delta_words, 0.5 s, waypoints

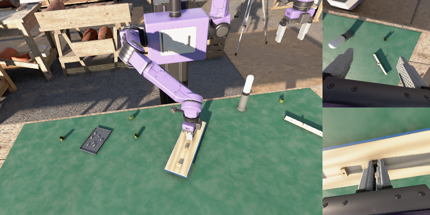R 87 735 576, 0 100 1, 40 -1 92, 9. L 552 417 860, 0 100 1, 99 0 11, 94. Base. Camera 779, -5 68 73, 100 7 0

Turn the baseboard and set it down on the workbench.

R left 13 away 40 ccw 34 close 9 L right 0 B500500500
